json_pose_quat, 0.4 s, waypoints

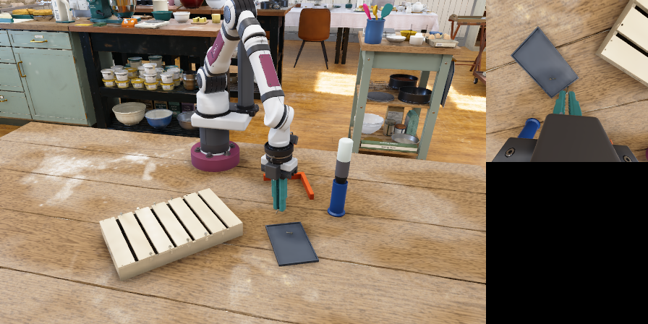R 320 271 827, -1 5 -100, -38 -93 -4, 6. Camera 1113 360 1376, -86 -20 -47, -23 97 0
{"arm": {"position": [0.320, 0.271, 0.827], "rotation": [0.024, -0.981, 0.191, 0.010], "gripper": 0.006}}

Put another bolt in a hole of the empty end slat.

{"arm": {"position": [0.312, 0.163, 0.857], "rotation": [0.090, -0.945, 0.229, 0.216], "gripper": 0.000}}
